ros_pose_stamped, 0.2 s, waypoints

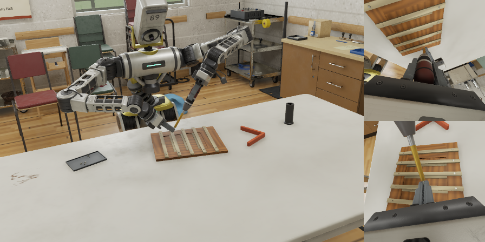R 404 -37 89, 0 72 -69, 100 0 0, 2. L 404 67 216, 0 -58 -82, 77 -53 37, 36. Base. Camera 1744 -518 734, -85 34 -39, 39 92 -5
right_pose: {position: {x: 0.4041, y: -0.0371, z: 0.0894}, orientation: {x: -0.651, y: -0.651, z: -0.276, w: 0.277}}
right_gripper: {position: 0.0016}
left_pose: {position: {x: 0.4044, y: 0.0675, z: 0.2162}, orientation: {x: 0.864, y: 0.402, z: -0.128, w: 0.275}}
left_gripper: {position: 0.0360}
base: {forward: 0.0000, left: 0.0000, turn_left: 0.000}

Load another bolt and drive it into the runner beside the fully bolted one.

right_pose: {position: {x: 0.4039, y: -0.0374, z: 0.0892}, orientation: {x: -0.651, y: -0.651, z: -0.275, w: 0.276}}
right_gripper: {position: 0.0000}
left_pose: {position: {x: 0.4043, y: 0.0677, z: 0.2174}, orientation: {x: 0.864, y: 0.402, z: -0.128, w: 0.275}}
left_gripper: {position: 0.0000}
base: {forward: -0.0001, left: 0.0000, turn_left: 0.000}
